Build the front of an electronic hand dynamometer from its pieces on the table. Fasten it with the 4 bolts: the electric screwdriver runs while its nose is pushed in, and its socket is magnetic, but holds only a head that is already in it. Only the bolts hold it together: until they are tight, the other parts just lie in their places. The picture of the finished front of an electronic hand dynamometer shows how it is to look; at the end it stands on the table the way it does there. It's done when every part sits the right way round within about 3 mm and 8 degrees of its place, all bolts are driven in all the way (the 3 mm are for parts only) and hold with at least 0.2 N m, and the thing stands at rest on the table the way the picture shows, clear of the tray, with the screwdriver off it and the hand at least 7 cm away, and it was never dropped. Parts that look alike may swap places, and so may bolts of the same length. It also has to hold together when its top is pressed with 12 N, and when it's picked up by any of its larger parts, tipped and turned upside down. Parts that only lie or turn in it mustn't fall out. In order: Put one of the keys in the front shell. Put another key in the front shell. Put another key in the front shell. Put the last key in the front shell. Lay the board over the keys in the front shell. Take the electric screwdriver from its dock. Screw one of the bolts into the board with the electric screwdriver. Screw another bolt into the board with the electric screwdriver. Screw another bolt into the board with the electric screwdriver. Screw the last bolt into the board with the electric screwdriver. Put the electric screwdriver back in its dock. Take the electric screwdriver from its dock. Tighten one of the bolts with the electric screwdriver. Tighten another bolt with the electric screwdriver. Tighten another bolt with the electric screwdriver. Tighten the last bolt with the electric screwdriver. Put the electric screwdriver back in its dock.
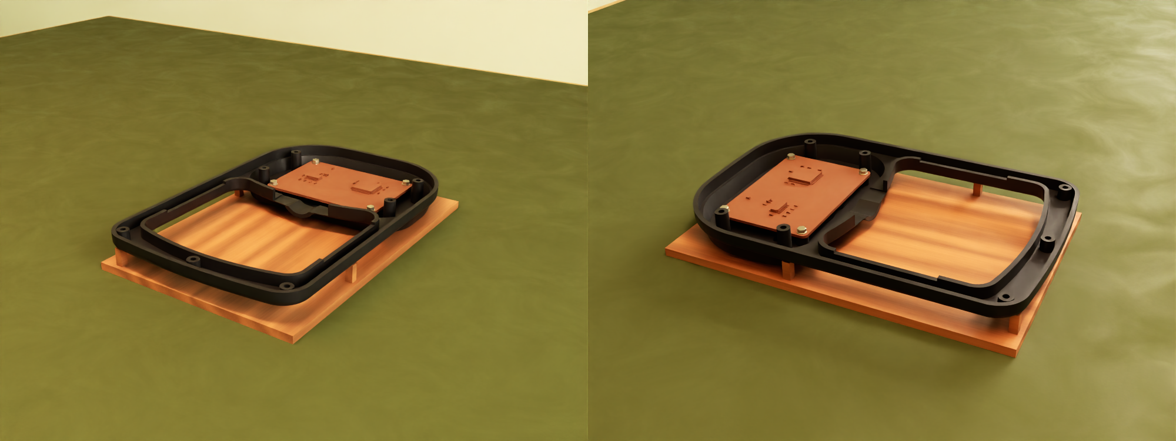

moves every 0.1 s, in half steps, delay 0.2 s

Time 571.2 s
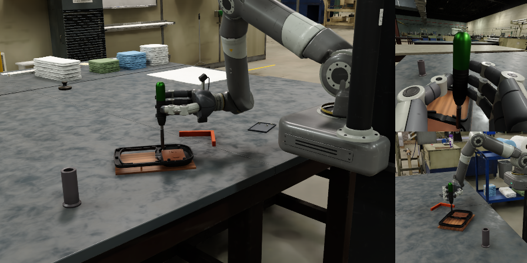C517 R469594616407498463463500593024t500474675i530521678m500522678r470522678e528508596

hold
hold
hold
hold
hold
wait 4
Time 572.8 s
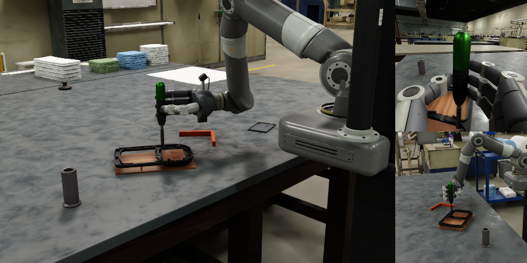C517 R469594616407498463463500593024t500474675i530521678m500522678r470522678e528508596

hold
hold
hold
hold
hold
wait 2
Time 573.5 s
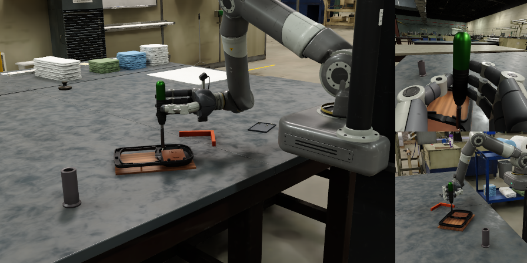C517 R469593616407498463463500593024t500474675i530521678m500522678r470522678e528507595

hold
hold
hold
hold
Rr500487496
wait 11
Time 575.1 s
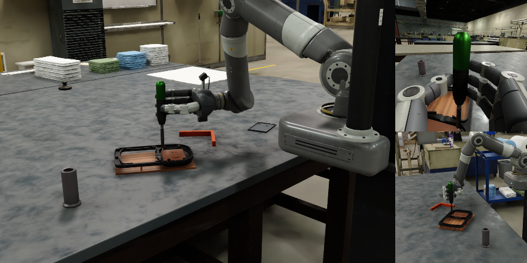C517 R469593616407498463463500593024t500474675i530521678m500522678r470522678e528507595

hold
hold
hold
hold
hold
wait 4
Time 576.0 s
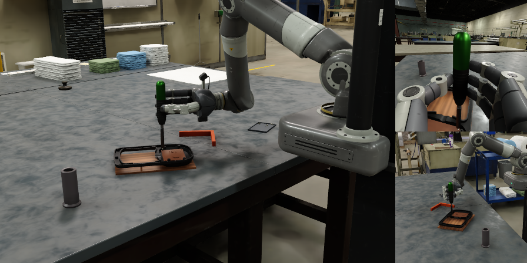C517 R469593616407498463463500593024t500474675i530521678m500522678r470522678e528507595

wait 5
Rt500522492
hold
hold
hold
hold
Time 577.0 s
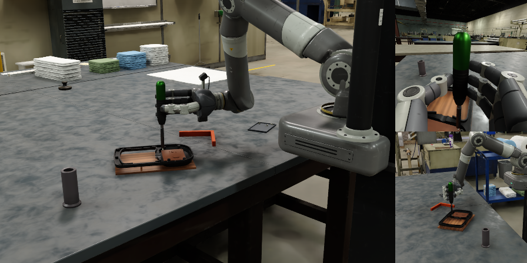C517 R469593616407498463463500593024t500474675i530521678m500522678r470522678e528507595

hold
R500500500
hold
R498500500
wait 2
R500500500
R500500498
hold
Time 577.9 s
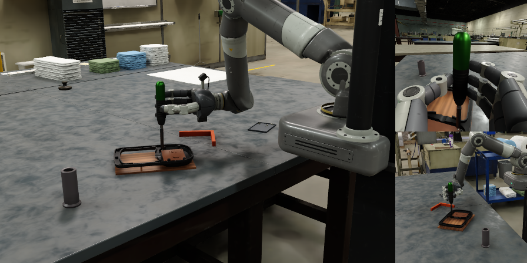C517 R469593616407498463463500593024t500474675i530521678m500522678r470522678e528507595

hold
R502500500
R502500502
hold
R500500502
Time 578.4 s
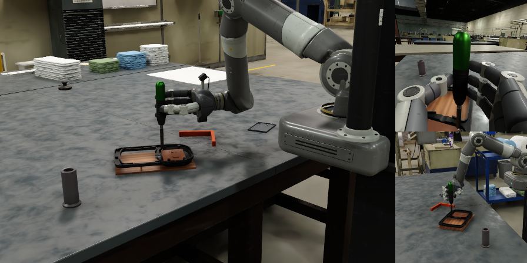C517 R469593616407498463463500593024t500474675i530521678m500522678r470522678e528507595

R498502502
R498502500
R498502498
R497502497
R499502496
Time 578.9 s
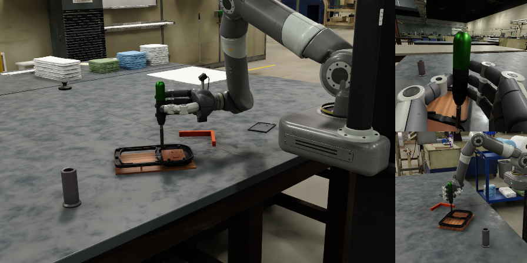C517 R469593616407498463463500593024t500474675i530521678m500522678r470522678e528508596

R502502498
R502502500
hold
R500504500
hold
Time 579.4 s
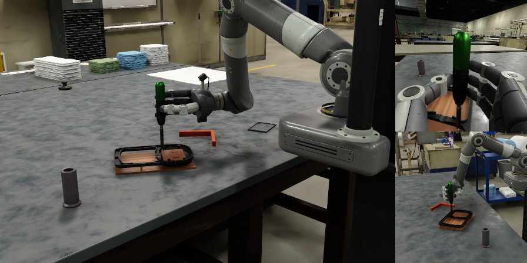C517 R469593616407498463463500593024t500474675i530521678m500522678r470522678e528507595

hold
hold
hold
hold
hold
hold
hold
hold
Ri500488496
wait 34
R502502500
hold
hold
R502502498
hold
Rr500487495
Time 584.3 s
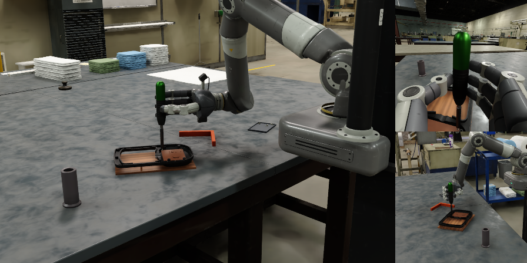C517 R469594616407498463463500593024t500474675i530521678m500522678r470522678e528508596

R502502500
hold
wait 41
R500500498
R500496500
R502496500
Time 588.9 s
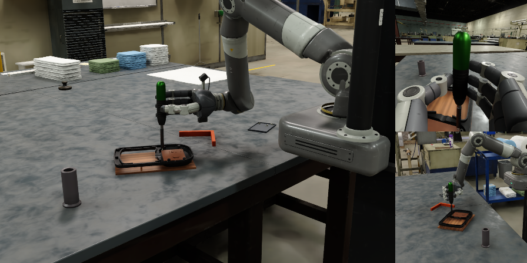C517 R469593616407498463463500593024t500474675i530521678m500522678r470522678e529507596

hold
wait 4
R500498500
hold
hold
hold
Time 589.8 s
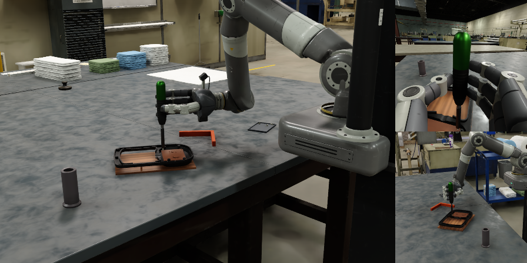C517 R469593616407498463463500593024t500474675i530521678m500522678r470522678e529507596

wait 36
R498498500
R498500498
hold
R500502500
R500502502
R500502500
hold
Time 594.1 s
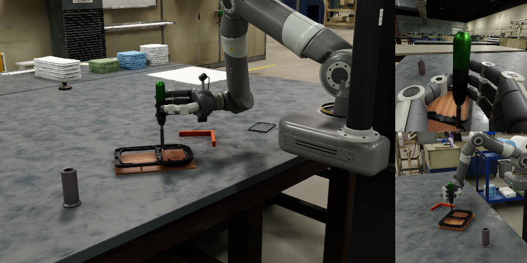C517 R469593616407498463463500593024t500474675i530521678m500522678r470522678e529507596

hold
hold
hold
hold
hold
hold
hold
hold
Rm500487495
hold
hold
Rm500488496
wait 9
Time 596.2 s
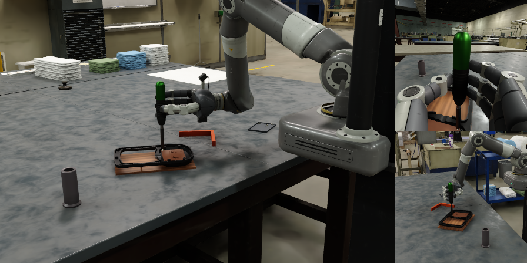C517 R469593616407498463463500593024t500474675i530521678m500521678r470521678e529507596

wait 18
Rr500488496
hold
hold
R502500502
hold
R498500502t500523491
hold
hold
R500498498
hold
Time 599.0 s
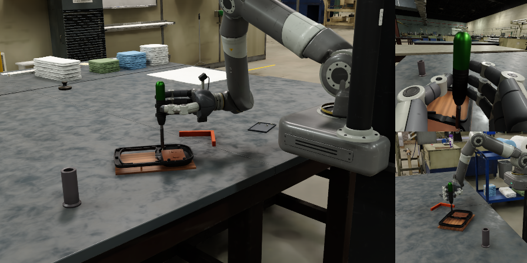C517 R469593616407498463463500593024t500474675i530521678m500521678r470521678e529507596

R502500498
hold
R502500502
hold
R500500502
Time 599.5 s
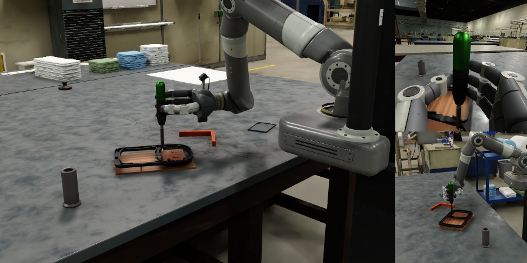C517 R469593615407498463463500593024t500474675i530521678m500521678r470522678e529507596

hold
R498500502e493504495
R498500500
R498500498
hold
R502496500
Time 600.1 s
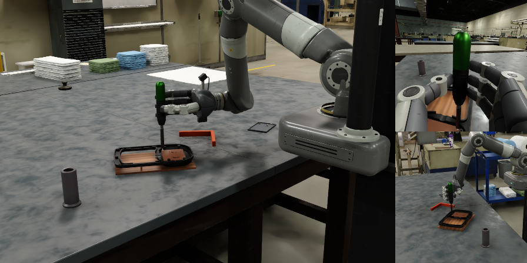C517 R469594616407498463463500593024t500474675i530521678m500521678r470522678e528508595

R502498498
R503498497
R504500501
hold
R498500502
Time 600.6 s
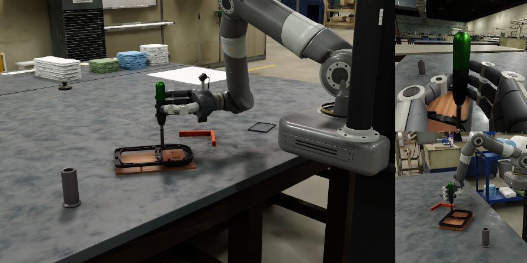C517 R469593615407498463463500593024t500474675i530521678m500521678r470522678e528507595

hold
hold
hold
hold
hold
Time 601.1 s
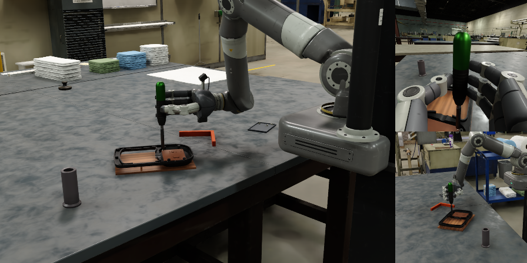C517 R469594616407498463463500593024t500474675i530521678m500521678r470522678e528508596

hold
hold
hold
hold
hold
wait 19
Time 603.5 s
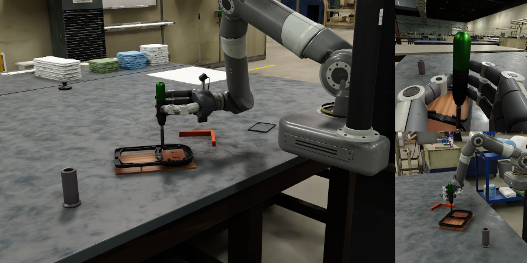C517 R469594616407498463463500593024t500474675i530521678m500521678r470522678e528508596

hold
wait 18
R502500498
hold
R503500497
R503500497
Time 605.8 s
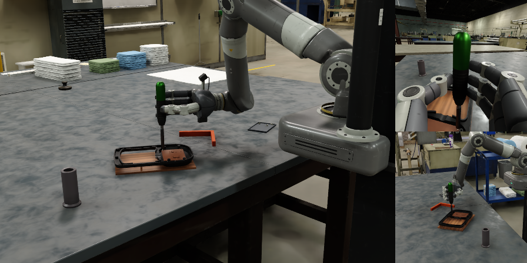C517 R469594616407498463463500593024t500474675i530521678m500521678r470522678e528508596

R503500497
R501500496
hold
hold
hold
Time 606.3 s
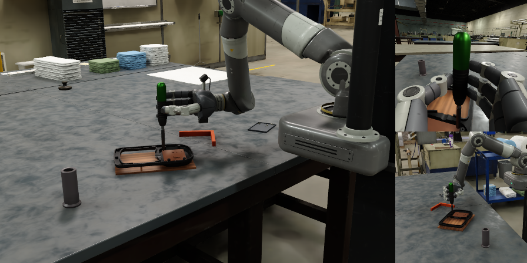C517 R470594615407498463463500593024t500474675i530521678m500521678r470522678e528508596

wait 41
R502500502
hold
R500500500
R500500498
hold
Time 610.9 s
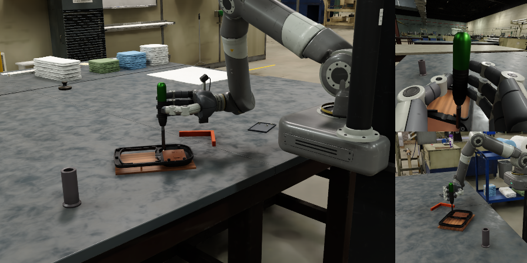C517 R470594615407498463463500593024t500474675i530521678m500521678r470522678e528508596

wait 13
Ri500489496
hold
hold
hold
hold
R502500500
hold
R500502500
R500502500
hold
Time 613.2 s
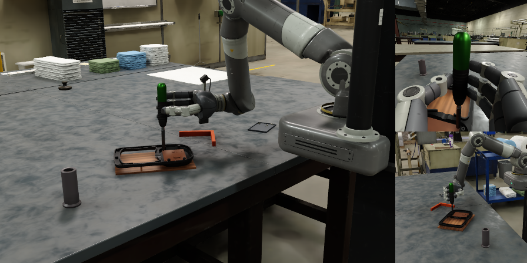C517 R470595615407498463463500593024t500474675i530521678m500521678r470522678e528508596

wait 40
R500500498
R498498498
R500498498
R502498500i500489497
R502500502
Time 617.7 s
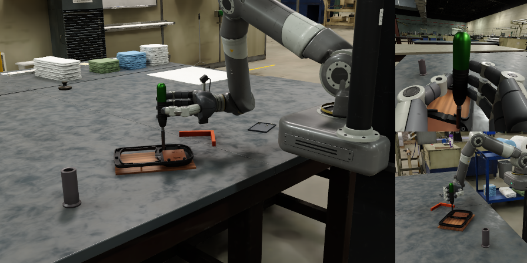C517 R470595615407498463463500593024t500474675i530521678m500521678r470522678e528508596

hold
R500500502
R501500504
R498500502
hold
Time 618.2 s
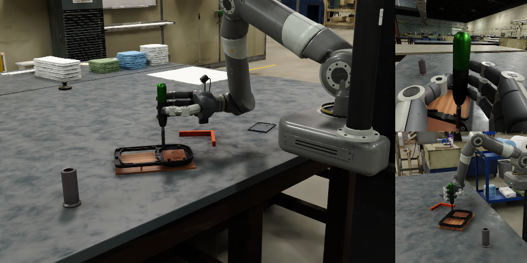C517 R470595615407498463463500593024t500474675i530521678m500521678r470522678e529508596

R500502498
R499502496
R500504498
R502508500
R502510500
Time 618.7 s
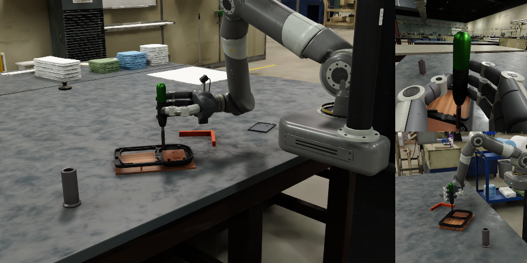C517 R470595615407498463463500593024t500474675i530521678m500522678r470522678e528508596

R502510500
hold
R502506500
hold
R502504500
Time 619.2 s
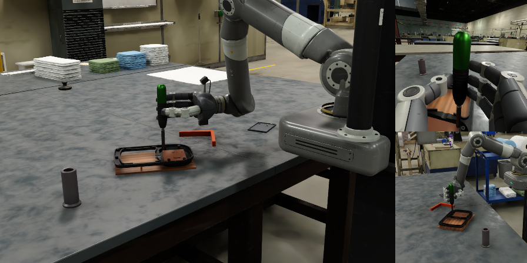C517 R470596615407498463463500593024t500474675i530521678m500522678r470522678e528509597

hold
R500506502
hold
Ri500488496
hold
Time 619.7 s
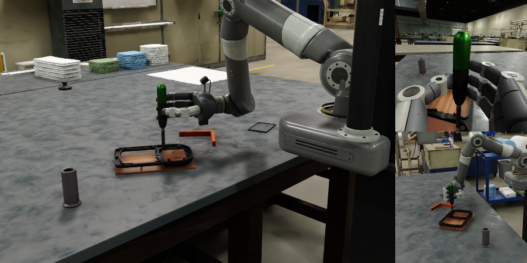C517 R470596615407498463463500593024t500474675i530522678m500522678r470522678e528509597

R502504498
hold
R502504500
hold
hold
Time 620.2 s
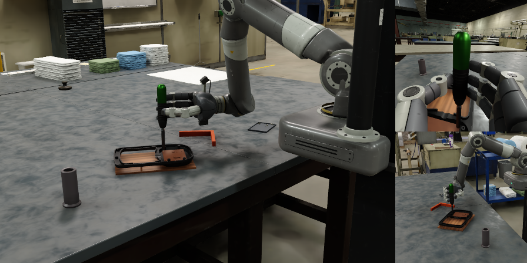C517 R470596615407498463463500593024t500474675i530521678m500522678r470522678e528509597

hold
hold
R500500500
R500496500
R502496500
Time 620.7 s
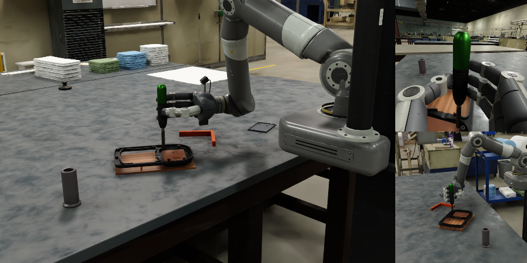C517 R470596615407498463463500593024t500474675i530521678m500522678r470522678e529509597

hold
hold
hold
hold
hold
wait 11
